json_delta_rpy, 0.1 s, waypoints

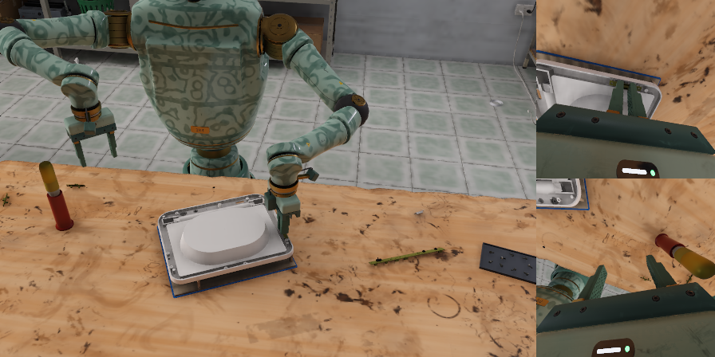R 461 -190 202, 1 0 -100, 64 -76 0, 70. L 524 299 69, 0 1 -100, 90 43 0, 9. Base. Camera 1469 375 937, -79 -10 -60, -12 99 0

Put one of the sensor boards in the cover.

{"right": {"position": {"x": 0.0, "y": 0.1, "z": 0.0}}, "left": {"position": {"x": 0.6, "y": -0.2, "z": -2.3}, "rotation": {"roll": -0.5, "pitch": -0.1, "yaw": 0.0}, "grip": 0.06}}
